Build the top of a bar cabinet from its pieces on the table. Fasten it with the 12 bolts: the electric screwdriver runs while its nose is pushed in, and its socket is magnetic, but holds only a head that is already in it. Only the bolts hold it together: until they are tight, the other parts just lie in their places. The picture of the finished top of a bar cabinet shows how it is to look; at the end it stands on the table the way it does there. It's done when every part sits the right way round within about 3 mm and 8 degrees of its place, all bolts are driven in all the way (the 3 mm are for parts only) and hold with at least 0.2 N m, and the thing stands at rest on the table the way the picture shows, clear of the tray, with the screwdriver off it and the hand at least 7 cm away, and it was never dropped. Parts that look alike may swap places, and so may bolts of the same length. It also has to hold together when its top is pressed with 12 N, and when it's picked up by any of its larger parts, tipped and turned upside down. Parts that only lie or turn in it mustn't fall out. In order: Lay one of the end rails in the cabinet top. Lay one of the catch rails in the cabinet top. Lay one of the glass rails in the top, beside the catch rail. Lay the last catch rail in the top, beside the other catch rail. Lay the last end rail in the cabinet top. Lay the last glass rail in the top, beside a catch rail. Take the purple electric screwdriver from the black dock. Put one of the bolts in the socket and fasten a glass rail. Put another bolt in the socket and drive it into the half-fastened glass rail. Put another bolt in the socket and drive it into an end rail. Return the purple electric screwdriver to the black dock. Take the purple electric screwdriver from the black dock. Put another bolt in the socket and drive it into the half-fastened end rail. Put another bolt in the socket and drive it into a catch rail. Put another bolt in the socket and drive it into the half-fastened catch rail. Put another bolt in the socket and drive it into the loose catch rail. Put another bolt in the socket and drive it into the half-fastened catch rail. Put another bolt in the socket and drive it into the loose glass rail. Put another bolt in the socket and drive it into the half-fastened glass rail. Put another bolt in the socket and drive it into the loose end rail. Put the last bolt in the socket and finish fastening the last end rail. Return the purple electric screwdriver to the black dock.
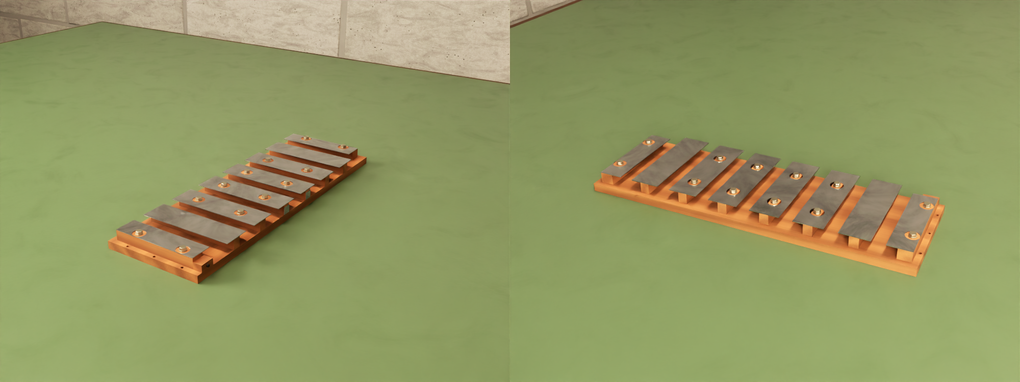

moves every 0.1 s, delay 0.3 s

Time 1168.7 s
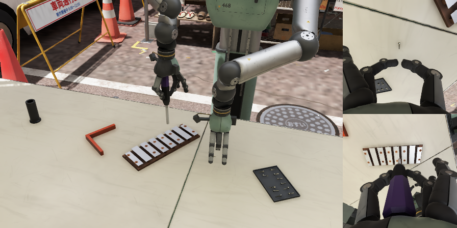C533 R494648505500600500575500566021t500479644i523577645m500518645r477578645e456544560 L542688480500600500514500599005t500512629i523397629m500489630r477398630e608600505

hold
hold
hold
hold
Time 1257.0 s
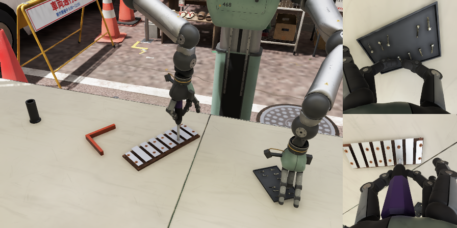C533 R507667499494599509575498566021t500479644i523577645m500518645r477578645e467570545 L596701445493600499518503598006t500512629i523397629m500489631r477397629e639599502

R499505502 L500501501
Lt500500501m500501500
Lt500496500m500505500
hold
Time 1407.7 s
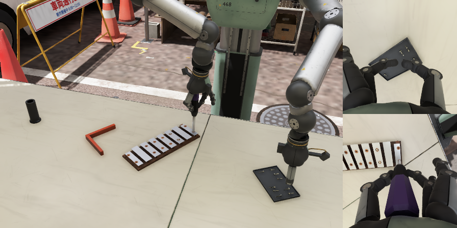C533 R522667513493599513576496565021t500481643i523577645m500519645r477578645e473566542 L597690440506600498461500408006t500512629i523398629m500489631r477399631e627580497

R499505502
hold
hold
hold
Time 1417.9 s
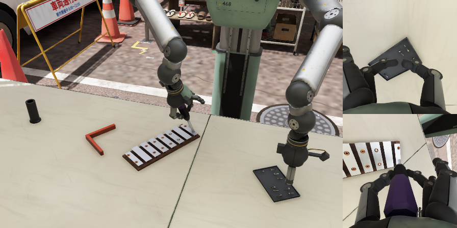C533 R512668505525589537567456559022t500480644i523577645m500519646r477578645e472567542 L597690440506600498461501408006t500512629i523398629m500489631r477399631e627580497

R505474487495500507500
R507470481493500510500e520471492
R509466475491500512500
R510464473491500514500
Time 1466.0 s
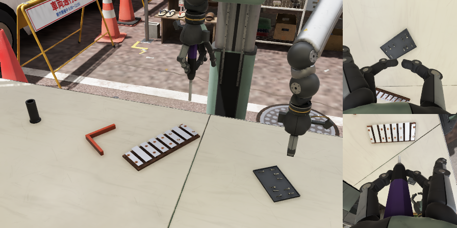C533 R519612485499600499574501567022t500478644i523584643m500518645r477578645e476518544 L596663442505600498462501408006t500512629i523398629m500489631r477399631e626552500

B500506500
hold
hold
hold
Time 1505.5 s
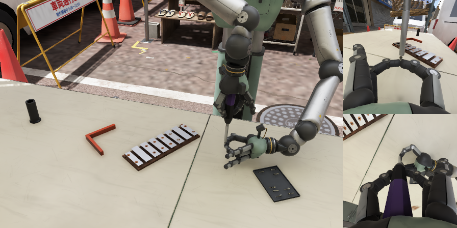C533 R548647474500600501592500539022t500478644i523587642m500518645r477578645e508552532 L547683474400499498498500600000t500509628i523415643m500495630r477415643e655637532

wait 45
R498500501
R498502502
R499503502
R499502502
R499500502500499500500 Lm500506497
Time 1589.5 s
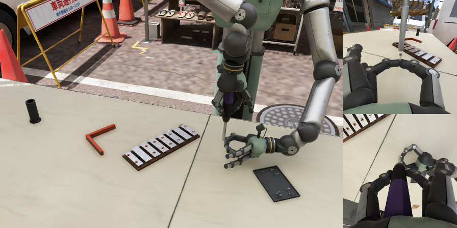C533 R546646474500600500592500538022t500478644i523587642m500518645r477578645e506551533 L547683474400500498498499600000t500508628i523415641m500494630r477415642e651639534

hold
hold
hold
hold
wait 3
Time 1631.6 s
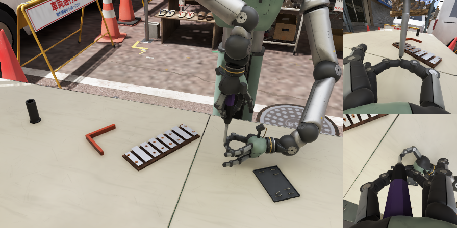C533 R548648474500600500587500550022t500478644i523587642m500518645r477578645e507552532 L547683474400499498498499600000t500508629i523422645m500494630r477422645e651639534

hold
hold
hold
hold
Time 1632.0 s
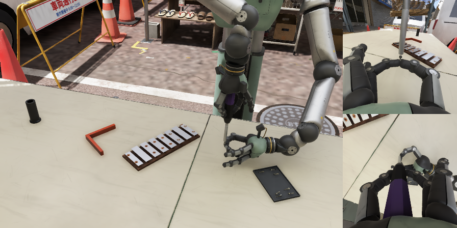C533 R548647474500600500587500550022t500478644i523587642m500518645r477578645e507551533 L547683474400499498498499600000t500508629i523422645m500494630r477422645e651639534

hold
hold
hold
hold
hold
hold
Lm500505498
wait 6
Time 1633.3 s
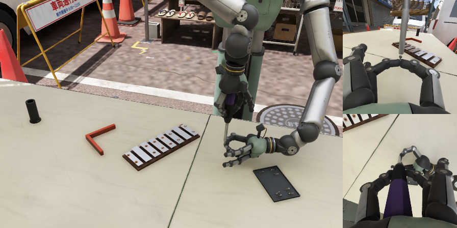C533 R548647474500600500587500550022t500478644i523587642m500518645r477578645e507551533 L547684474400500498498499600000t500508629i523422645m500494630r477422645e651639534

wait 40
R499499502
R499501502
R500503503
R500504502
R499502502
R499500502
hold
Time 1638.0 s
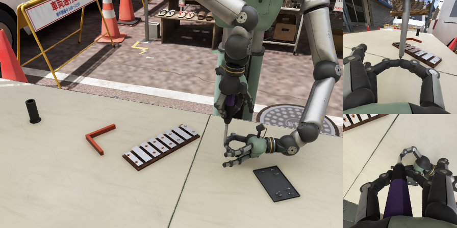C533 R548649474500600500587500550022t500478644i523587642m500518645r477578645e507552532 L547684474400500498498499600000t500508629i523422645m500494630r477422645e651639534

hold
hold
hold
hold
hold
hold
hold
hold
hold
hold
hold
Lm500505497
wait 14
R499497502
R499496501500503500500
R499495501500509500500
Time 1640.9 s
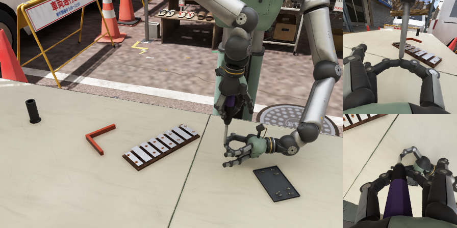C533 R548649475500600500587500550022t500478644i523587642m500518645r477578645e507553532 L547684474400499498498499600000t500508629i523422645m500494630r477422645e651639534

R499496501500514499500
R499496502500514499500e501501499
R499497502500512500500
R500497502
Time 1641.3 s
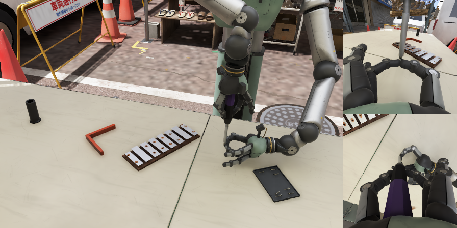C533 R548648474500600500591500542022t500478644i523587642m500518645r477578645e506553532 L547683474400499498498499600000t500508629i523422645m500494630r477422645e651639534

R500498502500502500500
hold
hold
hold
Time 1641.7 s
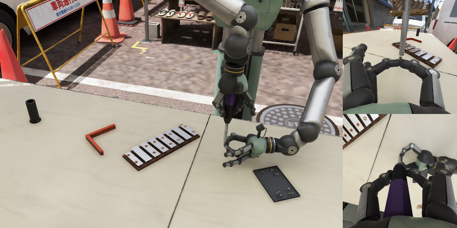C533 R548648474500600500596500528022t500478644i523587642m500518645r477578645e506553532 L547683474400499498498499600000t500508629i523422645m500494630r477422645e650639534

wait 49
R499500502
R499502502
R499503502
R499503502
hold
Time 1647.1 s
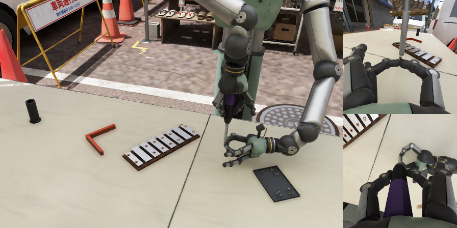C533 R547648474500600500596500528022t500478644i523587642m500518645r477578645e506553532 L547683474400500498498499600000t500508629i523422645m500494630r477422645e650639534

R499500502
hold
hold
hold
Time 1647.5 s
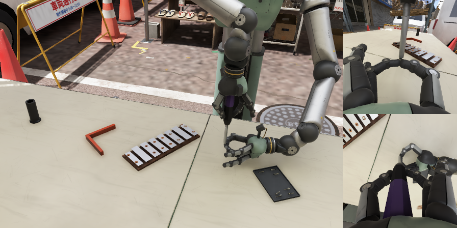C533 R547650474500600500596500528022t500478644i523587642m500518645r477578645e506554532 L547684474400499498498499600000t500508629i523422645m500494631r477422645e650639534

hold
hold
Lt500496498
hold
hold
hold
hold
hold
hold
hold
hold
hold
hold
hold
hold
hold
Lm500506496
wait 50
Lt500497498
hold
hold
hold
hold
hold
hold
hold
hold
hold
hold
hold
hold
hold
hold
hold
hold
R500497502
R500496502500499500500
R500495502500494500500
R500495501499490500500
R501496502499490501500
R500497502500491501500
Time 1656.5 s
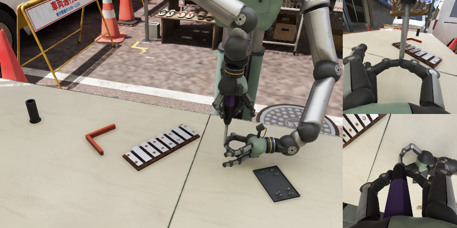C533 R548649475500600500595500532022t500478644i523587642m500518645r477578645e506553532 L547683474400499498498499600000t500508629i523422645m500494631r477422645e650639534

hold
Rt500524489
hold
hold
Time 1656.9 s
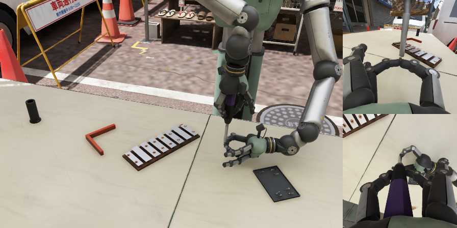C533 R548648475499600500590501544022t500478644i523587642m500518645r477578645e507552532 L547683474400499498498499600000t500508629i523422645m500494631r477422645e650639534

hold
hold
hold
hold
hold
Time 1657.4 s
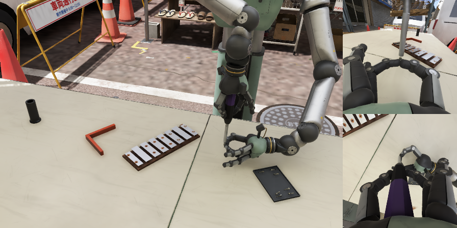C533 R548648475499600500590501544022t500478644i523587642m500518645r477578645e507552532 L547684474400500498498499600000t500508629i523422645m500494631r477422645e650639534

hold
hold
hold
hold
hold
Rm500466481
hold
Rt500523490
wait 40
R499499502
R499501502
R500502501
R500503501
R500502502
hold
hold
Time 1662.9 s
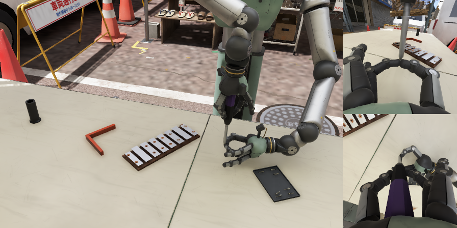C533 R548649475499600500590501543022t500478644i523587642m500518645r477578645e507553532 L547683474400500498498499600000t500508629i523422645m500494631r477422645e650639534

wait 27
R499499502
R499497502m500465481
hold
R499497501
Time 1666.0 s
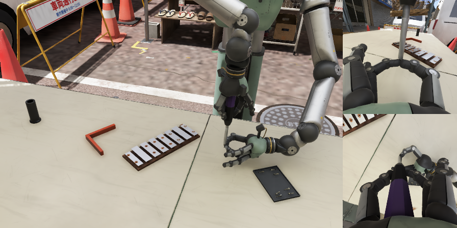C533 R548650475499600500590501544022t500479644i523587642m500518645r477578645e507553532 L547684474400499498498499600000t500508629i523422645m500494631r477422645e650639534

R499498501
hold
L500499502
hold
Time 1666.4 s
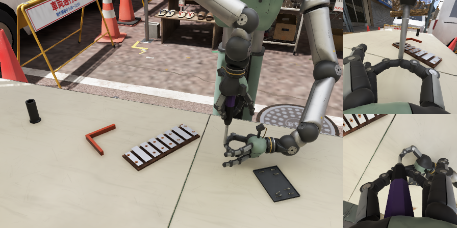C533 R548649475499600500590501543022t500478644i523587642m500518645r477578645e507553532 L547683474400499498498499600000t500508629i523422645m500494631r477422645e650639534

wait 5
R499497502
R499496502
R499496501500504500500
R499496501500509499500
R499497501501511499500
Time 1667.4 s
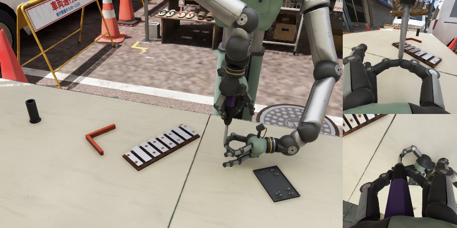C533 R548649475499600500590501543022t500478644i523587642m500518645r477578645e507553532 L547683475400499498498499600000t500508629i523422645m500494631r477422645e651639534

R498498501501511500500
R499499501500508500500
hold
hold
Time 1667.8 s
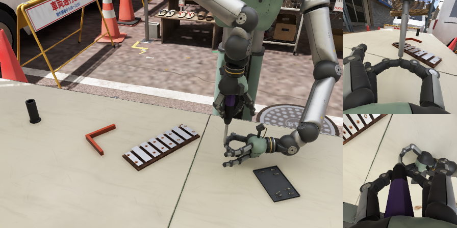C533 R547648474500600501596500529022t500478644i523587642m500518645r477578645e507554532 L547683475400500498498499600000t500508629i523422645m500494631r477422645e651639534

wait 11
Lm500506495
hold
hold
hold
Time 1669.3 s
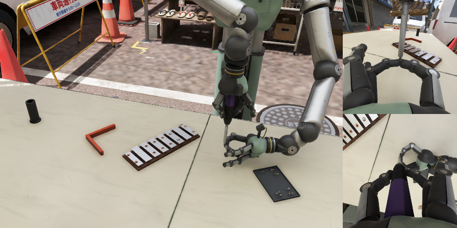C533 R547649474500600501596500527022t500478644i523587642m500518645r477578645e507554532 L547683475400500498498499600000t500508629i523422645m500494631r477422645e651639534

hold
hold
hold
hold
hold
Rm500465480
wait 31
R500498502
R501499502
R501501502
R500501501
hold
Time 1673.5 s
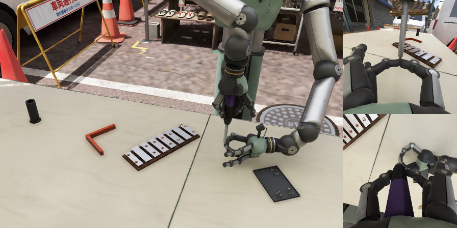C533 R548649474500600501596500527022t500478644i523587642m500518645r477578645e507554532 L547683475400500498498499600000t500508629i523422645m500494630r477422645e651639534

hold
hold
hold
hold
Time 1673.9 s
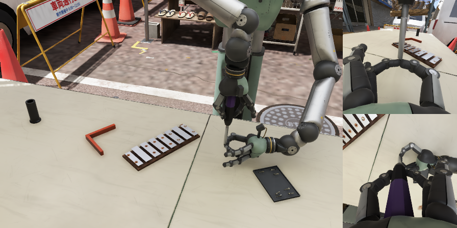C533 R548649474500600501596500527022t500478644i523587642m500518645r477578645e507555532 L547683475400499498498499600000t500508629i523422645m500494630r477422645e651639534

hold
hold
hold
hold
hold
hold
hold
hold
hold
hold
hold
Lm500506496
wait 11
R499499502
R499500502
R500500502
hold
hold
R500497501
hold
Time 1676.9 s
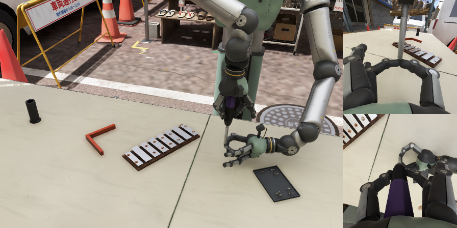C533 R548650474500600501596500527022t500478644i523587642m500518645r477578645e507555532 L547684475400500498498499600000t500508629i523422645m500494630r477422645e651639534

R499497502
hold
hold
hold
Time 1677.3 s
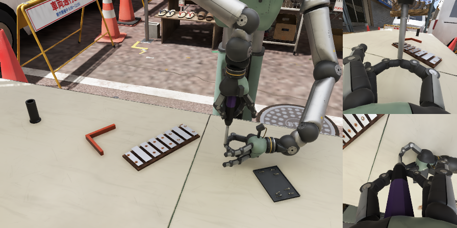C533 R548649474500600501596500527022t500478644i523587642m500518645r477578645e507555532 L547683475400499498498499600000t500508629i523422645m500494630r477422645e651639534

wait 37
Rt500522491
hold
hold
hold
hold
hold
hold
hold
hold
hold
hold
hold
hold
hold
hold
hold
hold
hold
hold
hold
hold
hold
hold
hold
hold
hold
R498498502500499500500 L501499501500500499500
R493499505500498500500 L506499500500500498500
R486499510500497500500 L514497497501500493500
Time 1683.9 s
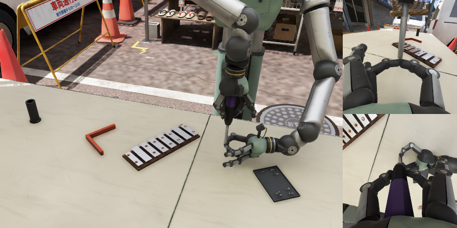C533 R548649474500600501596500527022t500478644i523587642m500518645r477578645e507555532 L547683475400500498498499600000t500508629i523422645m500494630r477422645e651639534

R477498515500495499500 L522494491502499485500e527489497
R470497518500493499500 L528492485503499475500
R465497523500492500500e464490514 L533496477505498464500
R463497526500491500500 L534500471506497456500
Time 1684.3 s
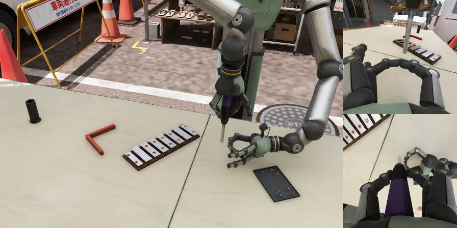C533 R542649477500600501595499532022t500478644i523587642m500518645r477578645e500554533 L553683472401511498498497600000t500508629i523422645m500494630r477422645e658637535

R462497527500490500500 L533503468506496452500
R460497528500490500500 L532506467505494450500
R460496527500491500500 L529509468504494452500
R460496526500491500500e467492524 L526511470503494456500
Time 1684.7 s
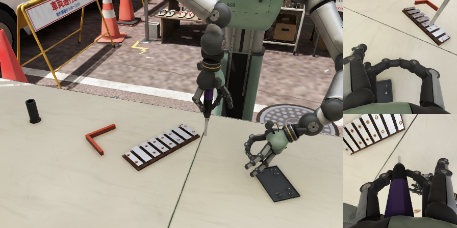C533 R529649486500600501590499543022t500478644i523587642m500518645r477578645e487550538 L567684462420560498491491599000t500508629i523422645m500494630r477422645e665627527

R462496525500491500500 L520515477501495465500
R464496524500491500500 L514518485500496474500
R469496522500492500500 L508519494500498484500
R475497519500493500500 L504518499500500492500
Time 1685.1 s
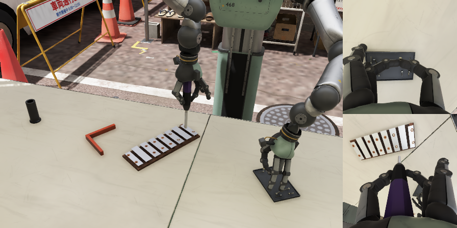C533 R509648498500600500582499557022t500478644i523587642m500518645r477578645e467546552 L581691447479598498475496597000t500508629i523422645m500494630r477422645e639606506

R482498514500495500500 L502516501
R490499509500497500500 L500510502
hold
R500499501 L501504504
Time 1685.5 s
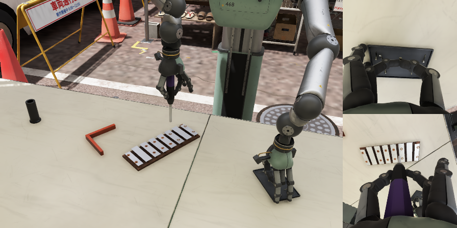C533 R497647505501600500576499565022t500478644i523587642m500518645r477578645e457546561 L584699444494600499473500596000t500508629i523422645m500494630r477421645e624603505

hold
L501503504501500501500
L501502504
hold
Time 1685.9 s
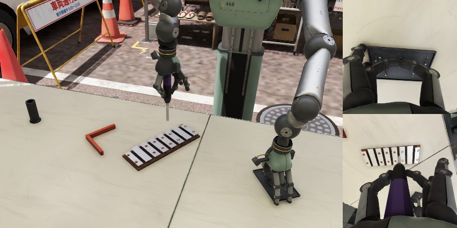C533 R496648506501600500575499566022t500478644i523587642m500518645r477578645e456546562 L584700444495600497473501596000t500508629i523422645m500494630r477421645e624604505

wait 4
L501502504
L501503504
L502503504
L501499502500500500500m500506497
L501499502501500501500
hold
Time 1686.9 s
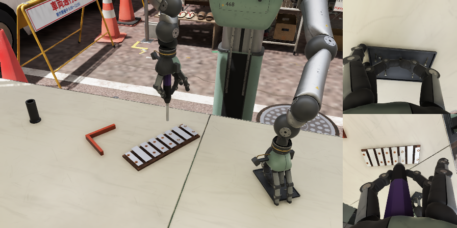C533 R496648506501600500575499566022t500478644i523587642m500518645r477578645e456546562 L584700444496600496473502596000t500508629i523422645m500494630r477421644e625604505

hold
hold
hold
hold
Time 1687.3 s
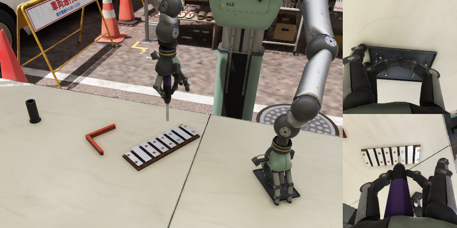C533 R496648506501600500575499566022t500478644i523587642m500518645r477578645e456546562 L584699444496600496472502596000t500508629i523422645m500494630r477422645e625604505

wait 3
L501500504502501501500t500498499m500503498
Lt500500499m500501500r500500501
Lt500501500m500499500r500501500
Lr500501500
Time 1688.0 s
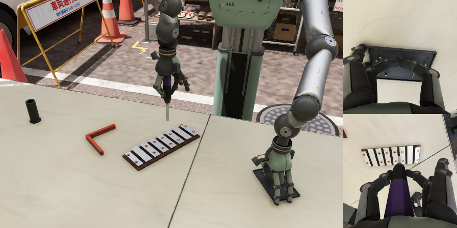C533 R496648506501600500575499566022t500478644i523587642m500518645r477578645e456546562 L584699444495600497473501596000t500508629i523422645m500494630r477421645e625604505

Lt500502500m500498500r500499499
Lt500502500m500498500r500501500
Lt500503500m500496500
Lm500497500r500501501
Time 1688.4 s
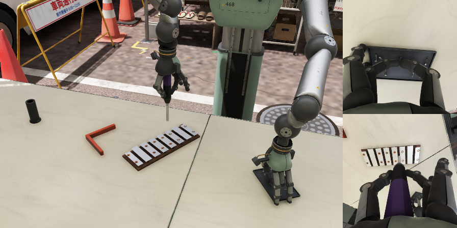C533 R496648506501600500575499566022t500478644i523587642m500518645r477578645e456546562 L584699444495600497473501596000t500509629i523422645m500493630r477420644e624604505

Lt500502500
Lr500502501
L501498503r500502501
Rm500465479 L501496503
L501491503
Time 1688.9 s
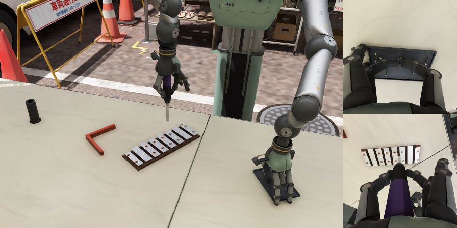C533 R496648506501600500575499566022t500478644i523587642m500518645r477578645e456546562 L584699444495600497473501596004t500512629i523422645m500490630r477420644e624604505

L501484503
L502480502i500497499r500497499
L501480502i500488494r500486492
L500483502i500486492r500483490
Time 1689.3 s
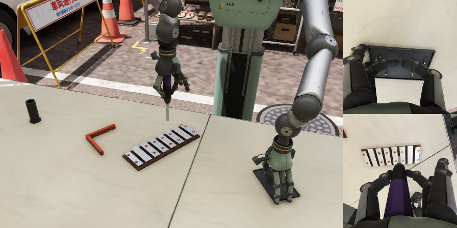C533 R496648506501600500575499566022t500478644i523587642m500518645r477578645e456546562 L584697444495600498473500596005t500512629i523422645m500490630r477422645e627603505

L500488502i500486492m500499500r500484489
L501492503i500487491r500488491
Lt500501500i500490492r500492494
Lr500495496
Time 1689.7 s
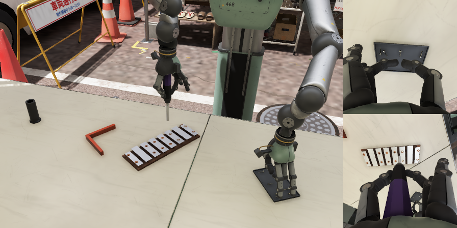C533 R496648506501600500575499566022t500478644i523587642m500518645r477578645e456546562 L584690444495600498473500596005t500512629i523413640m500490630r477411639e629601504

Rm500465480 Li500496496
hold
hold
hold
